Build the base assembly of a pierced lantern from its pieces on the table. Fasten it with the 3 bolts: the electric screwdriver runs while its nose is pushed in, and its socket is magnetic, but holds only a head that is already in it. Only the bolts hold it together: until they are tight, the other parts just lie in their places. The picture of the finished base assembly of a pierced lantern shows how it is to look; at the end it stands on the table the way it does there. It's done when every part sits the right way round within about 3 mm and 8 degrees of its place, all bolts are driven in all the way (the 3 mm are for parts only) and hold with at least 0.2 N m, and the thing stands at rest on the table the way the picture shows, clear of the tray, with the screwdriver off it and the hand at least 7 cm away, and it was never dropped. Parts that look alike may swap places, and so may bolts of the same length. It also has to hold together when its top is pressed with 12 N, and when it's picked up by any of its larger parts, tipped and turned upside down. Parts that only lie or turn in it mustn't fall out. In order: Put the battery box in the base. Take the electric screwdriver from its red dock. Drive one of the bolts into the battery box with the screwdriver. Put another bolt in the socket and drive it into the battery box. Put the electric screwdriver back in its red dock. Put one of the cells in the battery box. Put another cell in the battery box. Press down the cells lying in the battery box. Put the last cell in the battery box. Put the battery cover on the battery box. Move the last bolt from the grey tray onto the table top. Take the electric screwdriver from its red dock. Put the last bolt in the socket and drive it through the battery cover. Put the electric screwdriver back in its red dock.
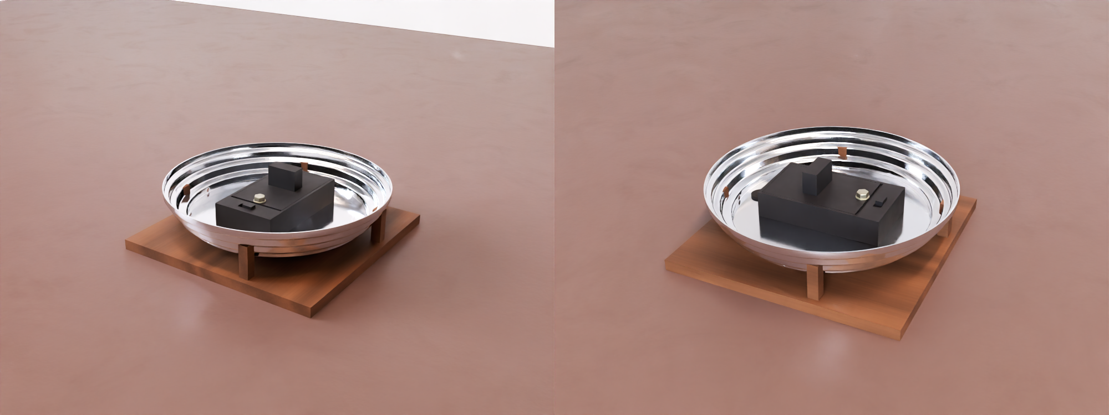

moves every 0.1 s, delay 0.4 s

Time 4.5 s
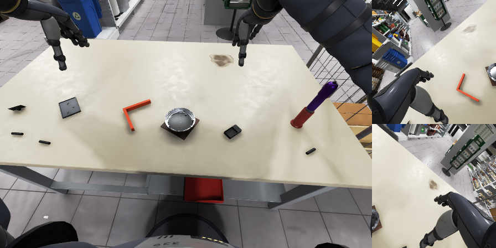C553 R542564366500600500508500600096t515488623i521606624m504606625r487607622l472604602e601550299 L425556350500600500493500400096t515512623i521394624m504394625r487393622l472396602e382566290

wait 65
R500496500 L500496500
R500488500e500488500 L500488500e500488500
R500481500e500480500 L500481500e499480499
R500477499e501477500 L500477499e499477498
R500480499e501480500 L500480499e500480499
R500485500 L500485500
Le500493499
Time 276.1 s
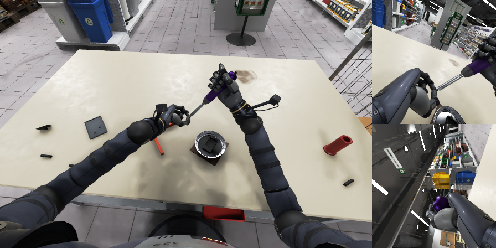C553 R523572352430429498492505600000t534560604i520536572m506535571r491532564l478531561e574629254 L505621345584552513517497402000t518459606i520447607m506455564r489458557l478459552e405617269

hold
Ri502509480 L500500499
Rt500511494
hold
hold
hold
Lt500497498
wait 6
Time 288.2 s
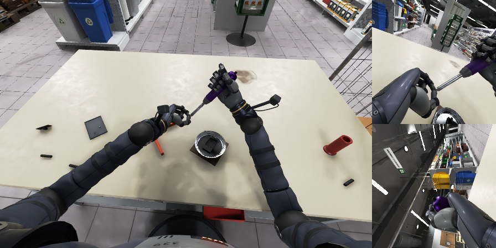C553 R523572352430429498492505600000t535560605i520536572m505535571r491532564l478531561e574629254 L505620345583553516519500402000t518460606i519447607m506455564r489458557l478459552e407619268

Rt499511493
Ri501509481
hold
Rt499511494
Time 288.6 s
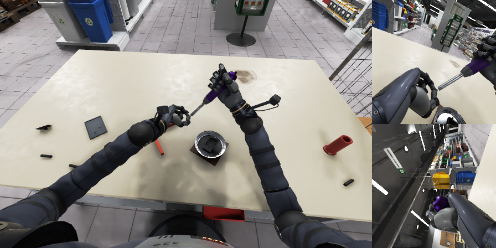C553 R523572352430429498492505600000t535560605i520536572m505535571r491532564l478531561e574629254 L505621345583553516519500402000t518460606i520447607m506455564r489458557l478459552e406619268

hold
hold
hold
Rr500511488
Rl499511489
hold
Rr499511488
hold
hold
hold
hold
Rt500511493
Ri502509480
hold
hold
hold
hold
hold
hold
hold
Rl499511488
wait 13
Li500503498
hold
hold
Lt501497499
hold
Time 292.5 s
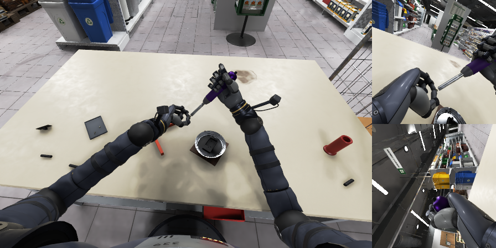C553 R523572352430429498492505600000t534560605i520536572m505535571r491532564l478531561e574629254 L505621345583553516519500402000t518460606i520447607m506455564r489458557l478459552e406619268

hold
hold
hold
hold
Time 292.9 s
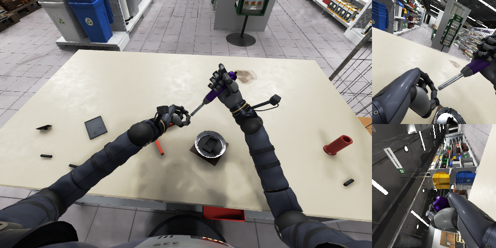C553 R523572352430429498492505600000t534560605i520536572m505535571r491532564l478531561e574629254 L505621345583553516519500402000t518460606i519447607m506455564r489458557l478459552e406619268

Lt500497498
hold
L501499500500499499500
L501498500501497499500
L502497500501496499500
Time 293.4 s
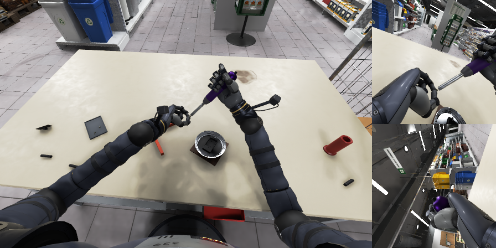C553 R523572352430429498492505600000t534560605i520536572m505535571r491532564l478531561e574629254 L505621345583553516519500402000t519460606i519447607m506455564r489458557l478459552e406619268

L502498499
L501499499499502499500
L500499500497505499500
L500499500499502500500
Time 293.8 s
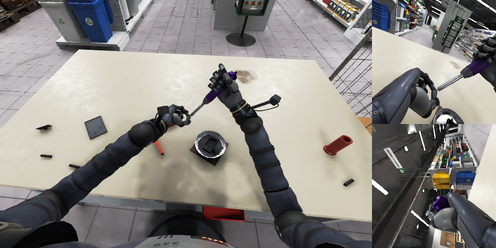C553 R523572352430429498492505600000t534560605i520536572m505535571r491532564l478531561e574629254 L505620346583552519522500402000t519460606i519447607m506455564r489458557l478459552e408620267

L500500499503496501500
L501500498505494501500
L501500499503496501500
L500500501499501500500
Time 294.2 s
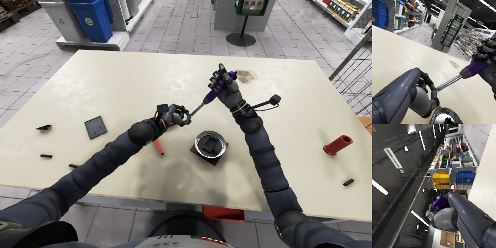C553 R523572352430429498492505600000t534560605i520536572m505535571r491532564l478531561e574629254 L506620345584551516520498402000t518460606i519447607m506455564r489458557l478459552e407619268

L499500502494507498500e485486516
Ri501509481 L498499501497504499500
L499498499504496501500
L500499498504495501500
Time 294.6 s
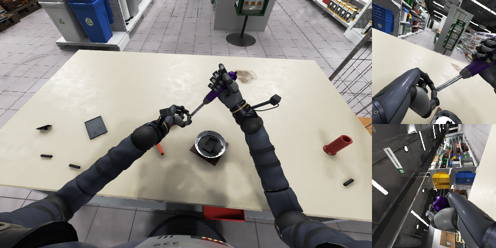C553 R523572352430429498492505600000t534560605i520536572m505535571r491532564l478531561e574629254 L506620346583552522524502403000t518460606i519447607m506455564r489458557l478459552e410622266

L501499498500499500500
L500500500
L499500501499501500500
hold
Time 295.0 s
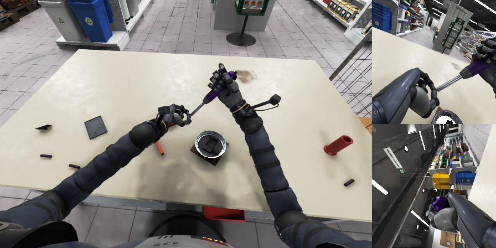C553 R523571352430429498492505600000t534560605i519536572m505535571r491532564l478531561e574629254 L506619345583551521524502403000t518460606i519447607m506455564r489458557l478459552e409620267

Rm501506480
hold
Rl500511489
hold
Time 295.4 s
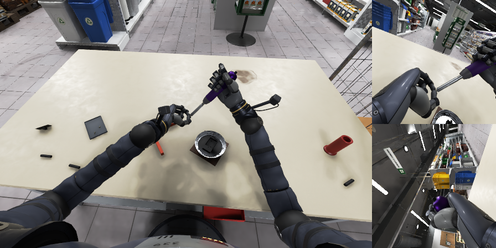C553 R523571352430429498492505600000t534560605i519536572m505535571r491532564l478531561e574629254 L506619346583551520523500403000t518460606i519447607m506455564r489458557l478459552e409620267

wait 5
Ri502509480
hold
Lt500497499
hold
Rl499511488
hold
hold
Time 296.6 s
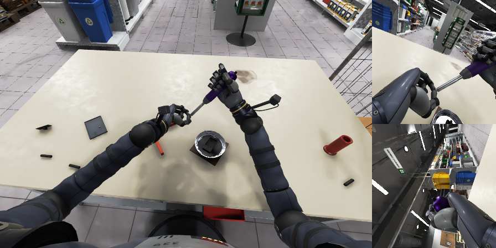C553 R523571352430429498492505600000t534560605i520536572m506535571r491532564l478531561e574629254 L505619346583552520523500403000t518460606i519447607m506455564r489458557l478459552e409620267

hold
hold
hold
hold
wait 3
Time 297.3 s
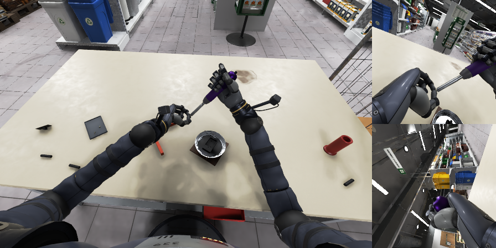C553 R523571352430429498492505600000t535560605i520536572m506535571r491532564l478531561e574629254 L505619346583552520523500403000t518460606i519447607m506455564r489458557l478459552e409620267

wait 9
Ri501509481m500506481
hold
hold
hold
hold
hold
hold
Rl499511489
hold
Lt499497498
hold
Ri502509481m501506481
Lt500497498
hold
hold
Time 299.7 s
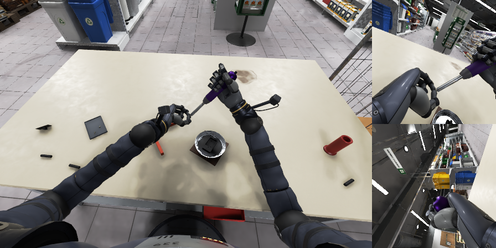C553 R523571352430429498492505600000t534560605i519536572m505535571r491532564l478531561e574629254 L505619346583552520523500403000t518460606i519447607m506455564r489458557l478459552e409620267

hold
hold
hold
hold
hold
Rl499511488
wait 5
L501500499
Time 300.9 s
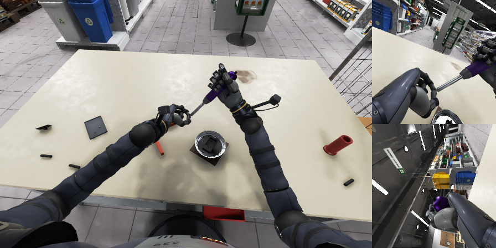C553 R523571352430429498492505600000t534560605i520536572m505535571r491532564l478531561e574629254 L505619346583552520523500403000t517460606i519447607m506455564r489458557l478459552e409620267

hold
L501499500
L501499500
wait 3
Ri501509480
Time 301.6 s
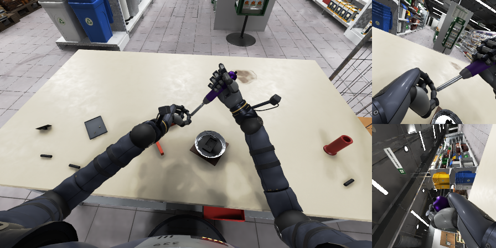C553 R523571352430429498492505600000t534560605i520536572m505535571r491532564l478531561e574629254 L506619346583552520523500403000t517460606i519447607m506455564r489458557l478459552e409621267

hold
Rr499511489
hold
hold
hold
Rr499511488
Ri502509480
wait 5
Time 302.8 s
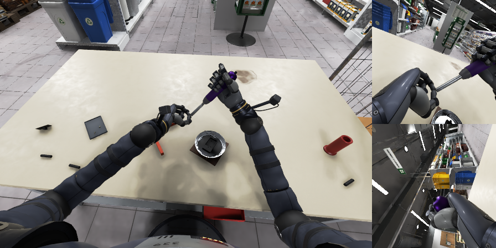C553 R523571352430429498492505600000t534560605i520536572m505535571r491532564l478531561e574629254 L506619346583552520523500403000t518460606i519447607m506455564r489458557l478459552e409621267

Rl500511488
hold
hold
hold
Lt501497499
hold
Rl499511489
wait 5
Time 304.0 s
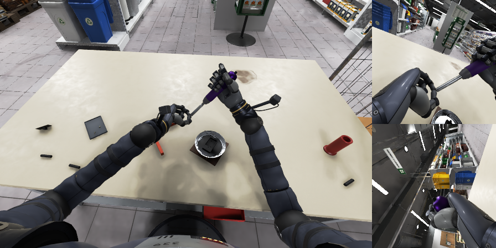C553 R523571352430429498492505600000t534560605i520536572m505535571r491532564l478531561e574629254 L506619346583552520523500403000t518460606i519447607m506455564r489458557l478459552e409621267

Rr500511487
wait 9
Rr499511488
hold
hold
Rl499511488
hold
hold
hold
hold
hold
hold
Ri501509481
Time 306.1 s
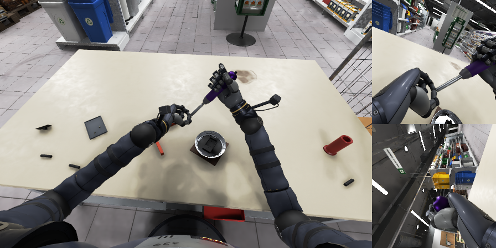C553 R523571352430429498492505600000t534560605i519536572m505535571r491532564l478531561e574629254 L506619346583551520523500403000t518460606i519447607m506455564r489458557l478459552e409621267

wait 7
Lt500497498
hold
hold
hold
hold
L500500500t500498499i500502499
Rm501506480 Lt500499500i500501500
Lt500501500i500499500
Lt500502500i500498500
Rl500511489 Lt500503500i500497500
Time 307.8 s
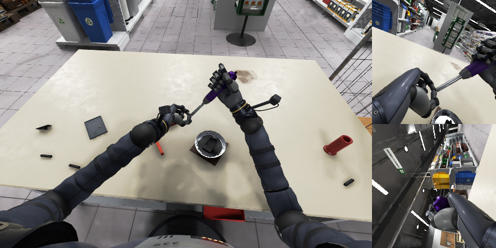C553 R523571352430429498492505600000t534560605i519536572m505535571r491532564l478531561e574629254 L506619346583551520523500403000t518460606i519447607m506455564r489458557l478459552e409621267

Ri502509480 Li499497500m500500502r500500502l500500502
Lt500502500m500501506r500501504l500501504
Li500498500m500501504
Lt500503500i500497500l501502505
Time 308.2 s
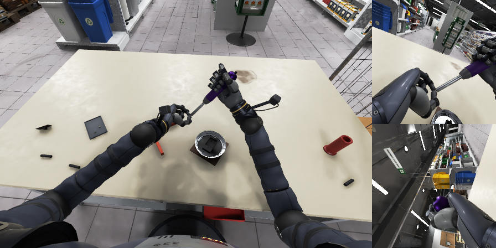C553 R523571352430429498492505600000t534560605i519536572m506535571r491532564l478531561e574629254 L506619346583551520523500403000t518461606i519445607m506455564r489458557l478459552e409621267

L498502499m500500502r500500502
L496504498500501500500t500503500i500497500
L491508495497502500500m500500502r500500502
R499499498 L486511491494505501500m500500504r500500502l500500501
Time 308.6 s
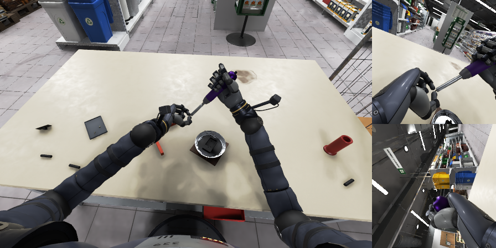C553 R523571352430429498492505600000t535560605i520536572m506535571r491532564l478531561e574629254 L506619346583551520523500403000t518463606i519442607m506456569r490459561l478460556e409621267

R499501493501501496500 L486514483489509502500i499500500
R498503485502501492500 L488516476483513503500r500500502
R497506474503502487500r499511488l499511489e529496482 L493516469478516503500e471467518
R496511465505503481500 L498516465476518503500
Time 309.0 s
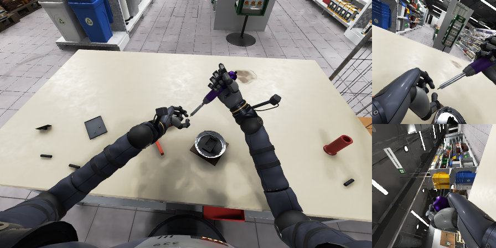C553 R523571352430429498492505600000t535560605i520536572m506535571r491532564l478531561e574629254 L502623343584553515520496402003t518466606i519439607m506456571r490459564l479461559e404618266

R496517460506503477500m500506481 L502515466476518504500
R496523460507503476500 L505512470479517503500
R496528466506503478500 L506508478485513502500
R496530475505502483500 L506504485490508502500
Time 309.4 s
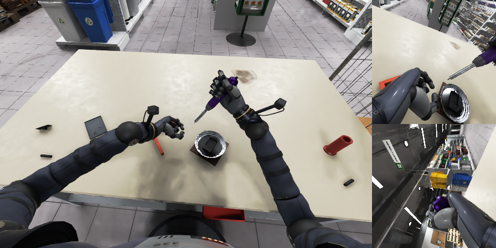C553 R521574344420440498495503600000t535560605i520536572m506535571r491532564l478531561e581628250 L499629332582556485502472404003t518466606i518439608m506457574r490459566l478461560e394609270

R497526486503501489500 L504502492495504501500
R497519494502501494500e501500491
R498512499
R499507501l499511488
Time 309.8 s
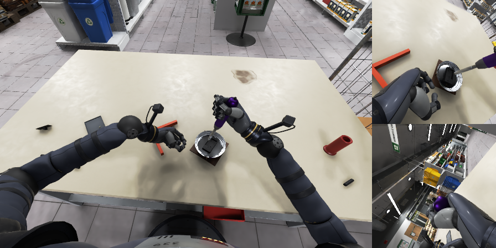C553 R519587328405470498500495600000t535560605i520536572m505535571r491532564l478531561e597624237 L500634319573551454484447417003t518466606i518439608m506457574r490459566l478461560e393604277

R499503501500499499500
hold
R500499500500500499500
hold
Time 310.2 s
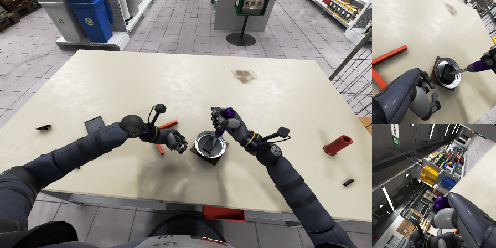C553 R518595326403477499501493600000t535560605i520536572m505535571r491532564l478531561e596624231 L501634318572550451483445419003t518466606i518439608m506457574r490459566l478461560e394604278

Ri501509481
Rm501506481
hold
hold
hold
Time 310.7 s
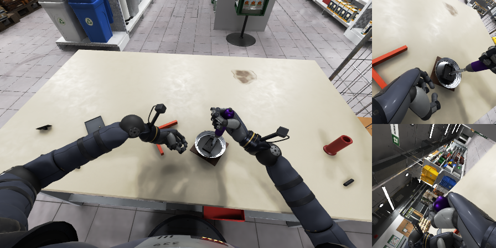C553 R518595326403478498500493600000t534560605i519536572m505535571r491532564l478531561e597624232 L501634318572550451483445418003t518466606i518439608m506457574r490459566l478461560e394604278

hold
hold
hold
Ri502509481
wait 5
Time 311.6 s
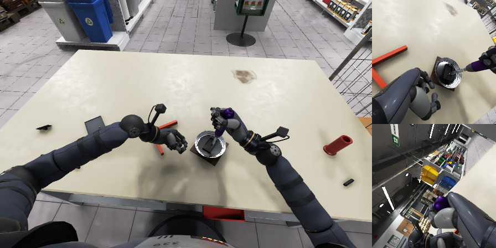C553 R518595326403478498500493600000t534560605i520536572m505535571r491532564l478531561e597624232 L501634318572550451483445418003t518466606i518439608m506457574r490459566l478461560e394604278

hold
hold
hold
hold
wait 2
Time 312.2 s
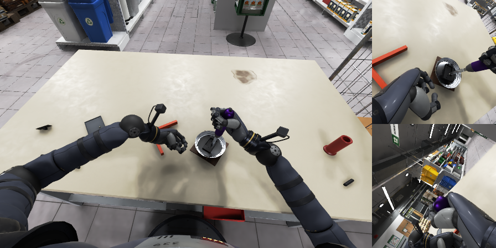C553 R518595326403478498500493600000t535560605i520536572m505535571r491532564l478531561e597624232 L501634318572550451483445418003t518466606i518439608m506457574r490459566l478461560e394604278

hold
hold
hold
Rl499511489
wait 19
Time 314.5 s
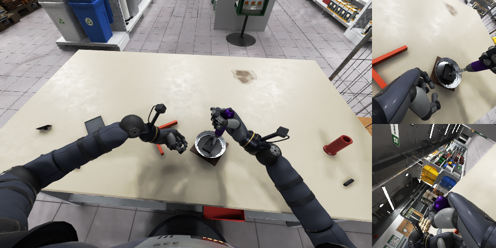C553 R518595326403478498500493600000t534560605i520536572m505535571r491532564l478531561e597624232 L501634318572550451483445418003t518466606i518439608m506457574r490459566l478461560e394604278

hold
Rl500511488
hold
hold
hold
Ri501509480
hold
hold
hold
hold
hold
Rl499511489
hold
hold
hold
hold
hold
hold
hold
Ri502509481
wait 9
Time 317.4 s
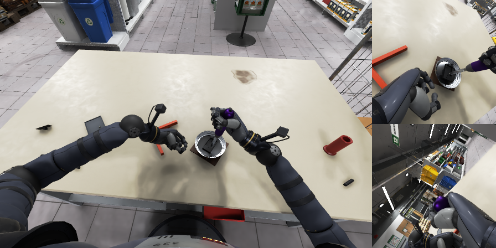C553 R518595326403478498500493600000t535560605i520536572m505535571r491532564l478531561e597624232 L501634318572550451483445418003t518466606i518439608m506457574r490459566l478461560e394604278

hold
hold
hold
hold
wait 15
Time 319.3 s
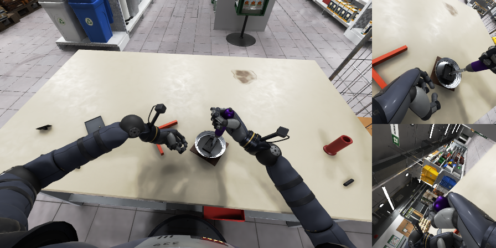C553 R518595326403478498500493600000t535560605i520536572m505535571r491532564l478531561e597624232 L501634318572550451483445418003t518466606i518439608m506457574r490459566l478461560e394604278

hold
hold
Ri501509481
hold
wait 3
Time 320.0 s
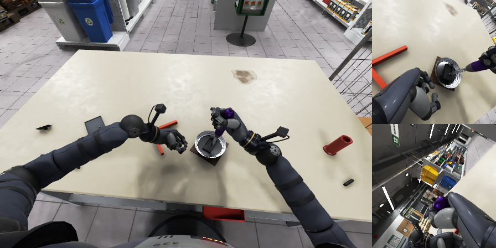C553 R518595326403478498500493600000t534560605i519536572m505535571r491532564l478531561e597624232 L501634318572550451483445418003t518466606i518439608m506457574r490459566l478461560e394604278

hold
hold
hold
Rl499511488
Rr500511488
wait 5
Rr499511488
hold
hold
Rl499511489
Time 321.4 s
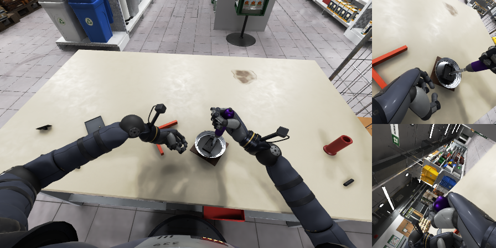C553 R518595326403478498500493600000t534560605i519536572m505535571r491532564l478531561e597624232 L501634318572550451483445418003t518466606i518439608m506457574r490459566l478461560e394604278

Ri502509480
hold
hold
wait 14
Rm500506481
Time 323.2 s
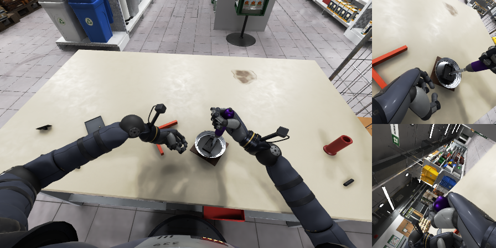C553 R518595326403478498500493600000t535560605i520536572m505535571r491532564l478531561e597624232 L501634318572550451483445418003t518466606i518439608m506457574r490459566l478461560e394604278

hold
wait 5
Ri501509481
hold
hold
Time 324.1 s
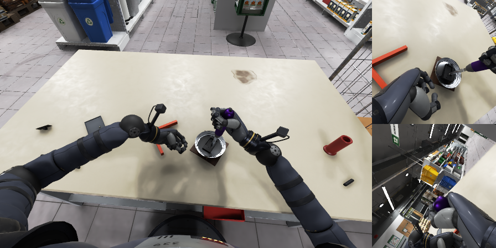C553 R518595326403478498500493600000t534560605i519536572m505535571r491532564l478531561e597624232 L501634318572550451483445418003t518466606i518439608m506457574r490459566l478461560e394604278

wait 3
Ri502509481
Rm501507481
hold
hold
Rl500511488
hold
Rr499511489
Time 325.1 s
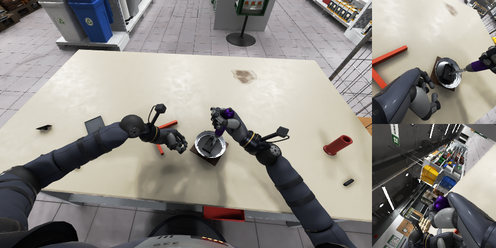C553 R518595326403478498500493600000t535560605i520536572m505535571r491532564l478531561e597624232 L501634318572550451483445418003t518466606i518439608m506457574r490459566l478461560e394604278

hold
R500500501
R499500503499500500500
R499500503
Rr499511488
R500501500
R500501500
